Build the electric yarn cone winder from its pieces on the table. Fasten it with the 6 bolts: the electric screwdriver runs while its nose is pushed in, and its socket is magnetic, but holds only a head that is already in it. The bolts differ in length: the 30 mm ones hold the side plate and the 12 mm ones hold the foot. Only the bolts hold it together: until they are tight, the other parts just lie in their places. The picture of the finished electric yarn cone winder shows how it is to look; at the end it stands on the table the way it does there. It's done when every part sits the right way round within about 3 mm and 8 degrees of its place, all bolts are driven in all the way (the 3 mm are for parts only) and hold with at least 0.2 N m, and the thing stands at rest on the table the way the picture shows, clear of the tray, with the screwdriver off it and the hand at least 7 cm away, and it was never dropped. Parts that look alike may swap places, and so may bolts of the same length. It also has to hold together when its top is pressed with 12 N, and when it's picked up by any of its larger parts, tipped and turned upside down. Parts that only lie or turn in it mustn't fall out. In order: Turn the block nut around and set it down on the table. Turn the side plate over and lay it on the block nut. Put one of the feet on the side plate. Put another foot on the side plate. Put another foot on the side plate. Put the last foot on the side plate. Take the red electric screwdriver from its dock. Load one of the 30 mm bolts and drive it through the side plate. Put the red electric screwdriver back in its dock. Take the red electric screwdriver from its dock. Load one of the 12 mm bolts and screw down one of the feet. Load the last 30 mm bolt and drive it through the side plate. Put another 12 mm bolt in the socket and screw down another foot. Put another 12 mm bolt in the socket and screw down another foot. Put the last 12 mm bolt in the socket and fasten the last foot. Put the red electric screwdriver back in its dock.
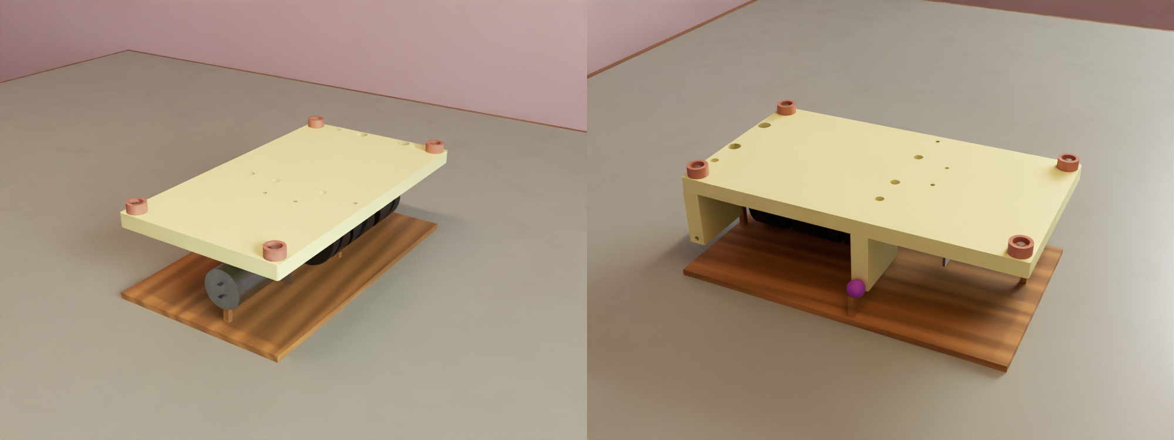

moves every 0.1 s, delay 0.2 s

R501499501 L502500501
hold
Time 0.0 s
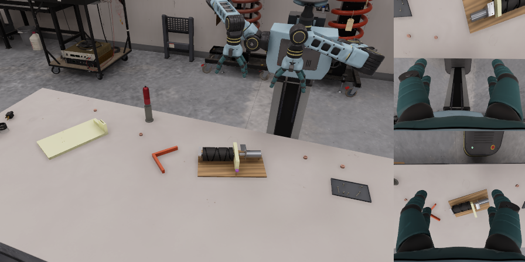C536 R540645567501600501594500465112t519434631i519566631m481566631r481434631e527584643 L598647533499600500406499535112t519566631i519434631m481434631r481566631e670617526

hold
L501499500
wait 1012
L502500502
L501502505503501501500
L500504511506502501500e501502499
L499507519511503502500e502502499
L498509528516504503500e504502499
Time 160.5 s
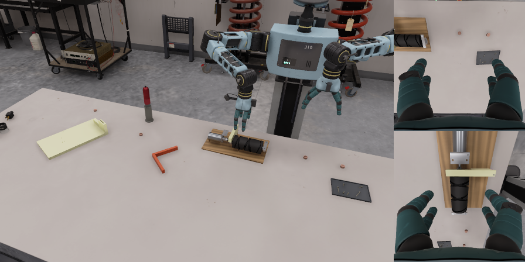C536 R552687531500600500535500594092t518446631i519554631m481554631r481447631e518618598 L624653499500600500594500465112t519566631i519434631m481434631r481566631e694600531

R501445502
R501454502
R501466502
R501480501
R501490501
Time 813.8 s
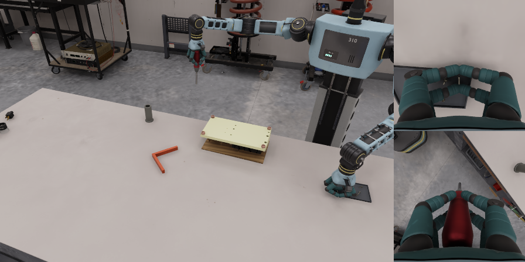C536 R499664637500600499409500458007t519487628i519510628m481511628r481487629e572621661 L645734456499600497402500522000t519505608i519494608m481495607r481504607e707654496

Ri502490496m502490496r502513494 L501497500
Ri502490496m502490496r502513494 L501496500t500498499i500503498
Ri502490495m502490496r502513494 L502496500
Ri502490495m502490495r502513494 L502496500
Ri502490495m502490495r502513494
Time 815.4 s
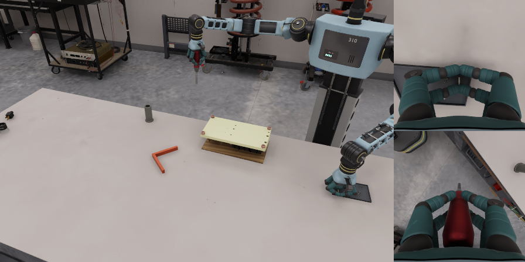C536 R499664637500600499409500458007t519487628i519511628m481511628r481487628e572621661 L645733456499600496402500522000t519506608i519494608m481495607r481504607e708653496

R514502492497499498500i502490495m502490496r502513494 L501491501500502500500
R525506484495498496500i502490495m502490496r502513494 L503488503500508500500
R536511474492498493500i502490495m502490495r502513494 L505488505501519501500
R545514467490497491500i502490495m502490495r502513494 L507491508501530501500e512495494
R551516464489497490500i502490495m502490495r502513494 L508495509501536500500
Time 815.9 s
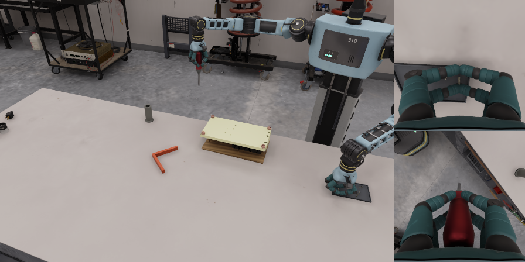C536 R505666633504600495410501457007t519487628i519511628m481511628r481487628e574619665 L645730457499600497405500530000t519506608i519494608m481495607r481504607e710653495

R554517463488497489500i502490495m502491496r502513494 L508497509501539500500
R555518462488497489500i502490495m502491496r502512494 L508500510501540500500
R555518462487497489500i502490495m502492497r502512495 L508500510501541501500
R554517462487497490500i502490495m502492497r502512495 L508500510501541501500
R553516462487497490500i502490495m502492497r502512495 L508500510501541501500
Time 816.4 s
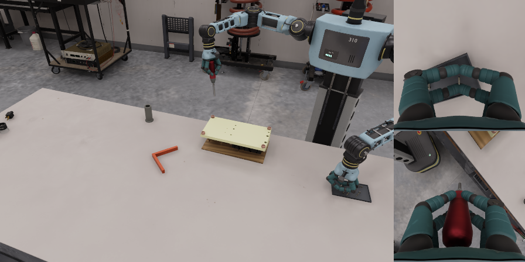C536 R525674617517597481412506452007t519487628i519511628m481511628r481488628e579610671 L648729461497600499433499574000t519506608i519494608m481495607r481504607e716652494

R552517462487497490500i502490495m502491496r502512495 L508500509501540501500
R552518462487497490500i502490495m502491496r502512495 L508500509501540501500e509495496
R552518462487497490500i502490495m502491496r502512495 L508499509500540502500
R553518462487497490500i502490495m502491496r502512494 L508499509500541502500
R554518461487497490500i502490495m502491496r502512494 L508499510500541502500
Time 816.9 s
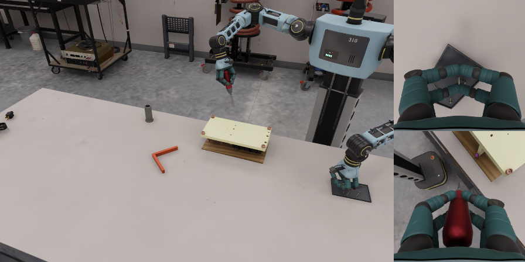C536 R545681602530589466416509447007t519487628i519511628m481511628r481488628e580608673 L650729465496600501483498598000t519506608i519494608m481495607r481504607e720650492

R554518461487497491500i502490495m502491496r502512494 L508500510500541502500
R553518460487497491500i502490495m502491496r502512495 L508500510500540502500
R552517459486497491500i502489495m502491496r502512495 L508500509500540502500
R551517460486497491500i502489495m502491496r502512495 L508499509500540502500
R550516460486498491500i502489495m502491496r502512494 L508499509499541502500
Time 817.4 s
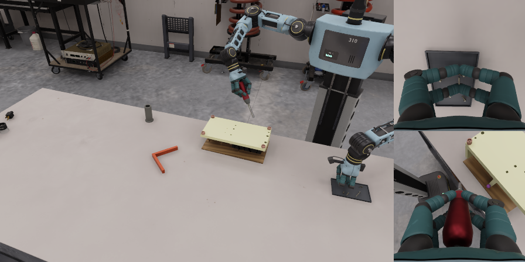C536 R566689586543578454419510442007t519487628i519511628m481511628r481488628e578613671 L653729469494600503538499592000t519506608i519494608m481495607r481504607e725649492

R551517461487498491500i502489495m502492496r502512494 L508500509499541502500e507494498
R552518461487498492500i502489495m502492496r502512494 L508500510499541503500
R552519461486498492500i502489495m502492497r502512495 L508500510499540503500
R552519461486498492500i502489495m502492497r502512495 L508500510499540503500
R552518461486498492500i502489495m502492497r502511495 L509500510499540503500
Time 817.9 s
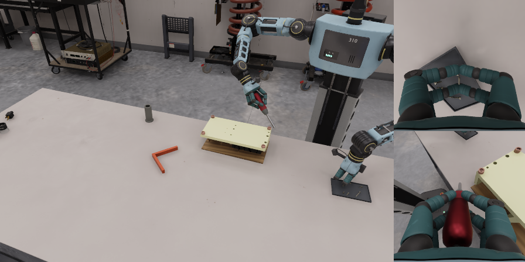C536 R586697570553562443422509438007t519487628i519511628m481511628r481488628e575625666 L656729472493600505582502558000t519506608i519494608m481495607r481504607e728647491

R552518461486498492500i502489495m502491496r502511495 L508499510499541503500
R552519462486499492500i502489495m502491496r502512495 L508499510499541503500
R553519462486499492500i502489495m502491496r502512495e508549474 L508500510499540503500
R553519461486499492500i502489495m502491496r502512495 L509500510499540504500
R553520460487499493500i502489495m502491497r502512495 L509500509498540504500
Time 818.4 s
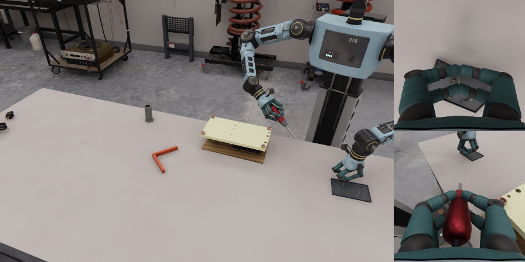C536 R606704555561544434425506434007t519487628i519511628m481511628r481488628e576643658 L659729476493599507600507505000t519506608i519494608m481495607r481504607e732646491

R552520460487499493500i502489495m502492497r502512495 L509500509498540504500e507493499
R550519461487499493500i502489495m502492497r502512495 L508499510498541504500
R547518463489500494500i502489495m502491496r502512494 L508499510498541504500
R543516466491500495500i502489495m502491496r502512495 L508499510498540505500
R537515469494500497500i502489495m502491496r502512495 L508499510498540505500
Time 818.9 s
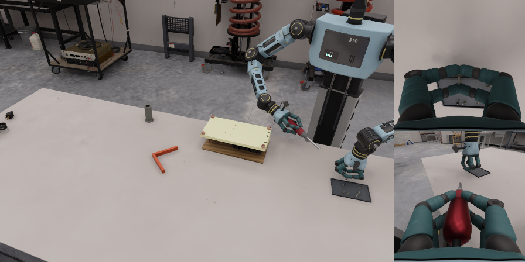C536 R626712539566526429426502432007t519487628i519511628m481511628r481488628e586663646 L662729479492599509587512451000t519506608i519494608m481495607r481504607e735644491

R530513474i502489495m502492496r502512495 L508499510497540505500
R523510479i502489495m502492496r502512495 L507500510497540505500
R516507486i502489495m502492496r502512495e507509483 L507500510497540505500
Rt499505498i502489495m502492497r502512495 L507500510497540505500
R504501497i502489495m502492497r502512495 L506499511497540505500
